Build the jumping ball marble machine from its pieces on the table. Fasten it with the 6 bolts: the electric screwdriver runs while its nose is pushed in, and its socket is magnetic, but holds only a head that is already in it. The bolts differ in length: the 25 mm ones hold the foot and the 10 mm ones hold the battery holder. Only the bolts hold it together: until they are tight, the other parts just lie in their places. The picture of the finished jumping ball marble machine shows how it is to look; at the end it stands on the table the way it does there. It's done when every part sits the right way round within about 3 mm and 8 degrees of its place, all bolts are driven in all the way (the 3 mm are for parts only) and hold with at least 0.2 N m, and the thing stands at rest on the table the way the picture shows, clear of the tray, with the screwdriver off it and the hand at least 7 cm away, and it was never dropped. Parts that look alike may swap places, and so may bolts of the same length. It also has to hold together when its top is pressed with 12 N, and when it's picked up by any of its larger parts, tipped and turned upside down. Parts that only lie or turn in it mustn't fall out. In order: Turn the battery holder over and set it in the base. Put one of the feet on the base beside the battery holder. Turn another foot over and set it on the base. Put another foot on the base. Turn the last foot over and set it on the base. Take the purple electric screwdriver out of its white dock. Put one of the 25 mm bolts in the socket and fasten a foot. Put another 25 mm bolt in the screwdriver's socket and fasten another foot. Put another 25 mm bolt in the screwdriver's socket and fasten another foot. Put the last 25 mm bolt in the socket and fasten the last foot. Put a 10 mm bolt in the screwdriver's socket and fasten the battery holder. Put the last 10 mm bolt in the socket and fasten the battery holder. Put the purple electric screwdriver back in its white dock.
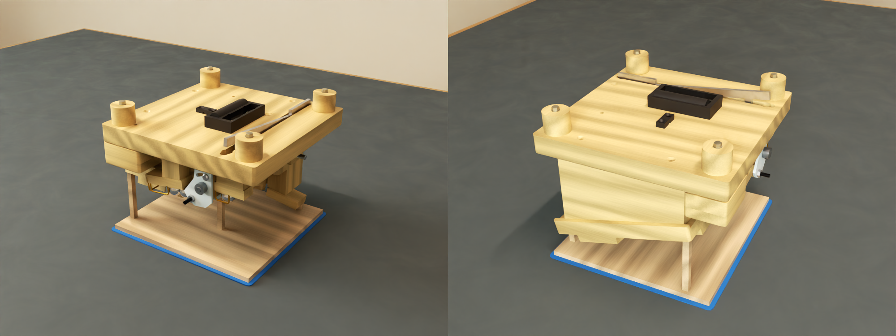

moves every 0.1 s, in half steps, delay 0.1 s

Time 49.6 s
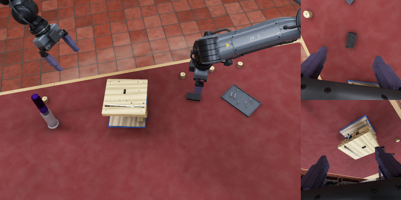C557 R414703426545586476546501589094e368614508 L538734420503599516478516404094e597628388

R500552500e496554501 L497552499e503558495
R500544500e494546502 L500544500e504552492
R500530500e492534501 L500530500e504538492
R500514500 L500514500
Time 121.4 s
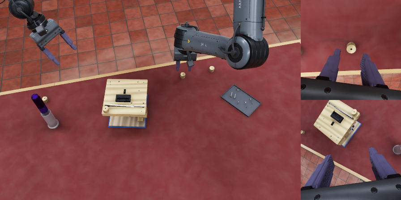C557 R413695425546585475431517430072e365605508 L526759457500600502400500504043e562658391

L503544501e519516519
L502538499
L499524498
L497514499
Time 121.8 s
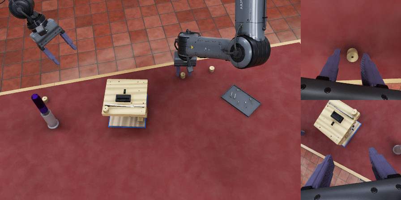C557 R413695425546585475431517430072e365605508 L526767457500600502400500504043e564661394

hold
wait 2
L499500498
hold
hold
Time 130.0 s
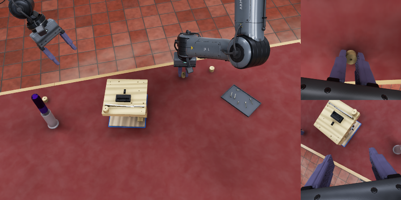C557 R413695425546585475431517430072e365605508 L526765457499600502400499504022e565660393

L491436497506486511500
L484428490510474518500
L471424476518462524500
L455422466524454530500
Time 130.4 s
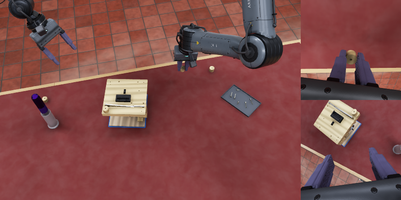C557 R413695425547585475431517430072e365605508 L522749455486599509402488484022e577651388

L443422455530452532500
R500500500500500500503 L436424452534450533500e578436489
R507498496498500494500 L435424450539450529500
R516494491496502489494 L434422446541452529500
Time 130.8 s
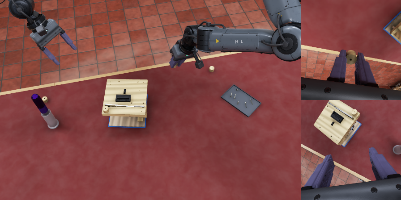C557 R413695425547585475431518430072e365605509 L511734446462590520417476450022e593637385

R532492483493504479500 L434426446545456527500
R547488476488504468488 L433430448548458524500
R560484470484506457500e503520501 L433434448552460523500
R566478464482506451479 L434436446554464522500
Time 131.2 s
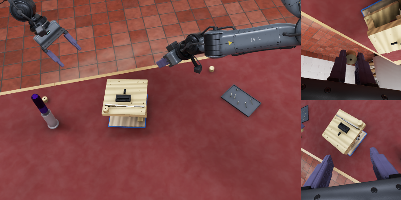C557 R421693421561572468433526430074e365608509 L496717434438571532443487419022e601630385

R568478463481506449500 L435438443557468519500
R568478463481504447494 L435438443559472519500e491502492
R567476466481504447500 L431438445561474518500
R563476467481504449496 L429438443562478516500
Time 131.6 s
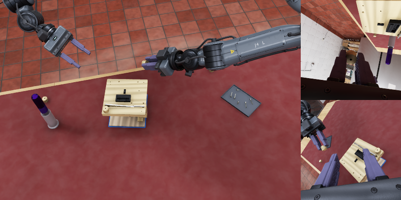C557 R435689413582539458444540428048e367619506 L481703421421545541463519409022e600630384

R554478472484504452500 L429438443564482515500
R545480477486502458500 L432438440564484515500
R533484485490502470500 L442444443557490515500
R520490491494502481500 L450454451551494513500e465530501
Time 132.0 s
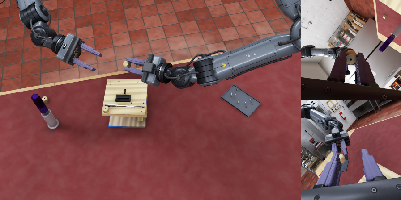C557 R447684407589506454457548424044e371631502 L466690408412515545470556423022e593637384

R507494496497500490500 L465468465539496508500
R502498499499500496503 L478478478523498505500
L492490490511498503500
hold
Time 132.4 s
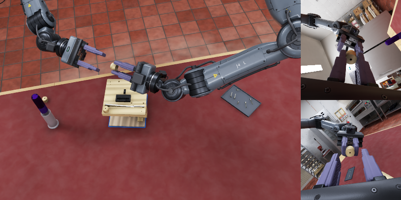C557 R448684406589499453460549423044e372633501 L460683401411499545468572438022e588641384

hold
R499500498500500500503 L500500500
R499500498500500500495
R500500500
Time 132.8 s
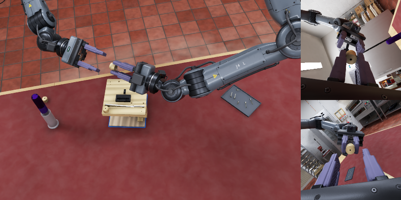C557 R448684406588499453460549423047e372633501 L460683401410498545468572439022e589641385

hold
R500500500500500500505
hold
hold
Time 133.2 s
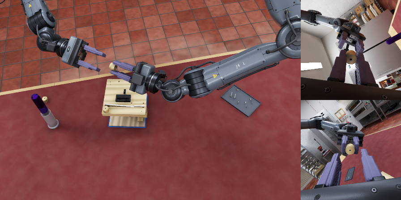C557 R448684406588499453460549423042e372633501 L460683401410498545468572439022e589641385

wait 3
R502500499
R508500498
R517500494
R524500490501500502500
R527500487
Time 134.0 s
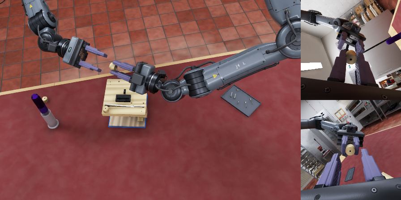C557 R451684405588499453460549423042e373634500 L460683401410498545468572439022e589641385

R529500484
R527500487
R520502491
R513502496
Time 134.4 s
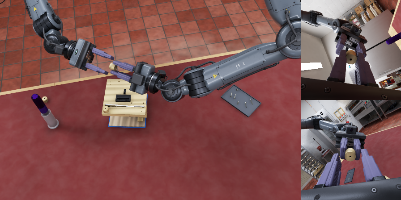C557 R457684402589500453460549423042e374636496 L460683401410498545468572439022e589641385

R508500498
hold
R502500499
R502500499500502500460
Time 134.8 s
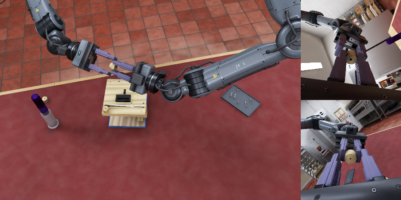C557 R458684402588500453459549423042e375636496 L460683401410498545468572439022e589641385

R500500500500502500460
R500500500500500500460
hold
hold
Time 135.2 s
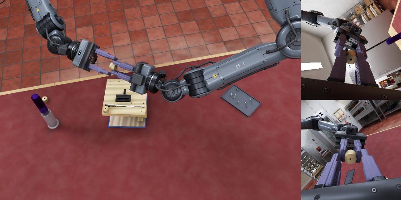C557 R458684402588500453459549423042e375636496 L460683401410498545468572439022e589641385

R500500500500500500464
hold
hold
hold
hold
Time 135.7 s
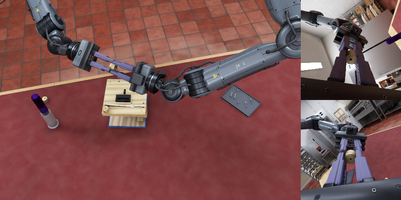C557 R458684402588500453459549423021e375636496 L460683401410498544468572439022e589641385

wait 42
L500500500500502500516
hold
L500500500500500500500
hold
L500500500
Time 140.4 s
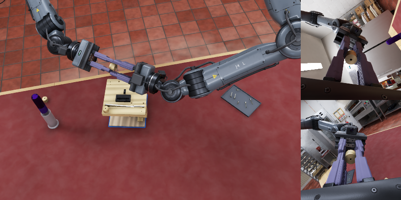C557 R458684402588500453459549423021e375636496 L460683401411498545468572439038e588641385

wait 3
L502500499
L507498496
L518498490
L532498483
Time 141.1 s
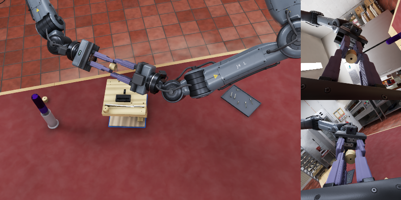C557 R458684402588500453459549423021e375636496 L462683399411498545468572439038e590640385

R499500503 L545504483501500496500
R494502506501500502500 L556514492505500488500
R489506510502500506500 L562526509508500480500
R484516516506500513500e487474504 L564542530513498468500
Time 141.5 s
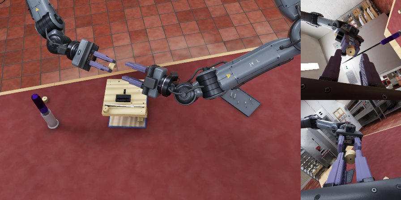C557 R457684403588502453458549424021e374635497 L473686398411505545475577441038e599635387

R482530521514500523500 L565550546516496459500
R483546525523500537500 L567554552517494455500
R486558528528500546500 L570558553517492450504e541468516
R488564529531500551500 L570560555517488450500
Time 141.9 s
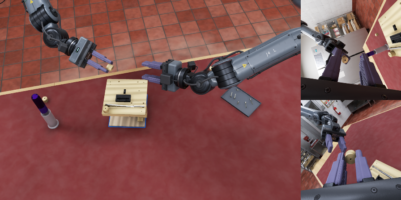C557 R454693408584530455446548431021e370627498 L488698409414529542506587451038e609629390

R488568529533502557500 L569560557515486451500
R489570531533502557500 L570560561515484451500
R486568534533502557500 L572560559514480453500
R486564536533502557500 L571560557512478454500
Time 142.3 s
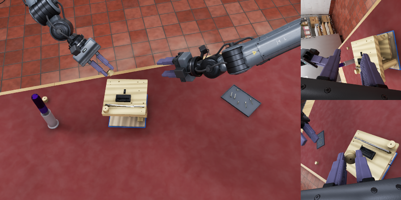C557 R451708415562571467426537443021e370621490 L504712422425555537543583465042e616625395

R485562537531502557500 L570560555512476452500
R484562535531502557500e539494395 L572558552510474453500e512498511
R483558533531502555500 L574556552509472455500
R486548528527504550500 L573556550505470458503
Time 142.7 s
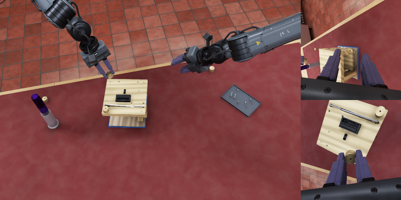C557 R448721423526596486414516451021e377620470 L520725433441576528575564483042e619625399

R489540525522504543500 L574558552503470457500
R495528516516502530500 L573554556503468457500
R499516509510502518500 L571550557502464460500
L572554559498464461496
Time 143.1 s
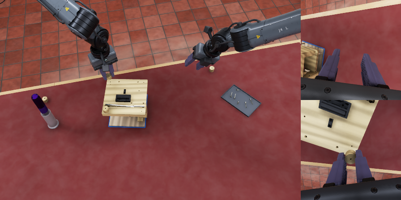C557 R447727426501600498411500454021e388623455 L539739447465592517594534509045e620631403

R501502504503500501500 L572556559494464462497e487548519
L572556554492462463500
L570554547491462465500
L564548547492466469500
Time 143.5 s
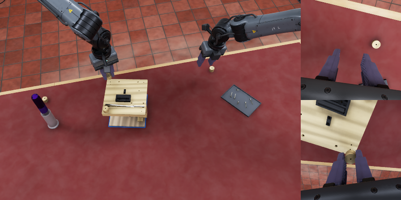C557 R447727426501600499411501454021e389623455 L553749457486599506594511532042e618642408

L551538540491472473500
L534526527492482482500
L518516515495490491500
L508506504497494497500
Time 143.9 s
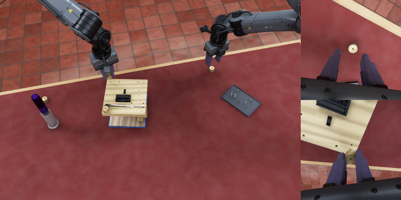C557 R447727427501600499411501454021e389623455 L562755464500600500589500546042e615649414

hold
L500500500
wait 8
R500502500
R500506500
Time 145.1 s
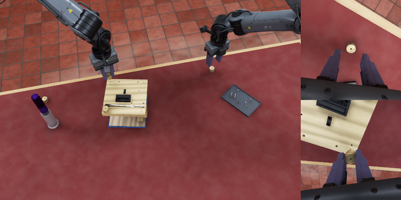C557 R447727427501600499411501454021e389623455 L562756464500600499588500547042e615649414

R501512502
R499520504
R499528504
R499528504
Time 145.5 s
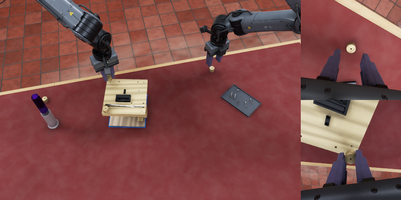C557 R446731427501600499411501454021e389626455 L562756464500600499588500547042e615649414

R499524503
R501516502
R500508500
R499502498
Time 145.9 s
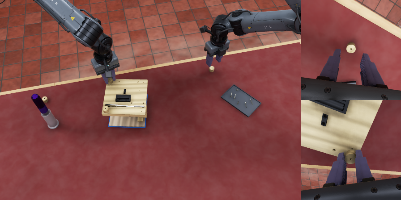C557 R447735428501600499411501454021e390628455 L562756464500600499588500547042e615649414

R499502498
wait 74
R500502500500500500514 L500502500
R500502500500500500513 L502510499
L502520499
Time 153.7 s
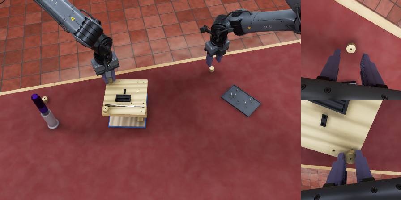C557 R446735427501600499411501454021e390628455 L562756464500600499588500547042e615650414

L502530499e487514500
R500498500 L500538500
R500492500 L500540500
R498486501500502500500 L501538502
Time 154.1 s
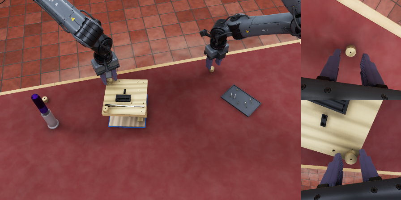C557 R446735427501600499411501454034e390628455 L562764463500600499588501547042e612653415

R485478501500512500500 L500528500
R468472500500524500500 L498516501
R444476497500542500500
R423484498500558500505 L500502500
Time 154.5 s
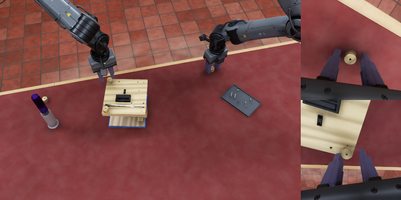C557 R442730427501600499406501466034e385624460 L562768464500600499588500547042e611655416

R406490497500572500500e453482557
R396494496500580500503
R393500495500584500500
R396504496500584500500
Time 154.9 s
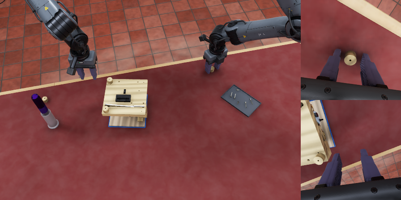C557 R417728427500600498404501529039e375622474 L562769464500600499589500547042e611655416

R398504496500584500500
R398502496500584500500
R398502497500584500500
R400504497500584500503e492496526
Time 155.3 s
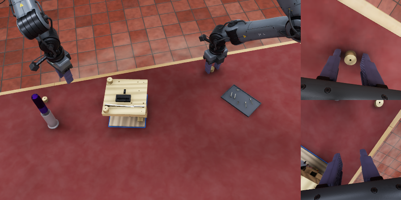C557 R398729427500600499435501576037e371621484 L562769464500600499589500547042e611655416

R404516496502584499500
R412532495500584500500
R429556500501584502500
R446572503501582502500
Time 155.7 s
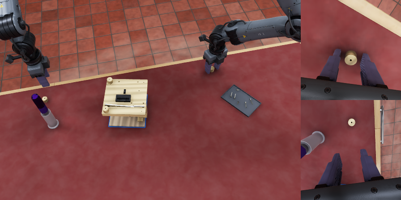C557 R376736427500600500503500600040e372625486 L562769464500600499588500547042e611655416

R463576502501574502500
R473570500498564501500
R483552499498544501500
R489532499501528502504
